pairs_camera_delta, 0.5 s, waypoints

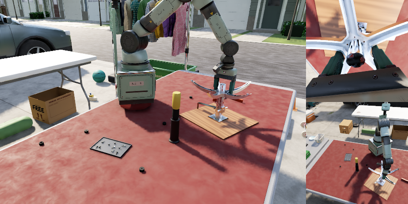R 360 -55 1131, -1 92 40, -78 -25 57, 70. Camera 548, 1 -92 -40

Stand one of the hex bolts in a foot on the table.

position x=-1 y=+1 z=+0 rotation rx=-0.1 ry=+0.0 rz=+0.0 grip=+18
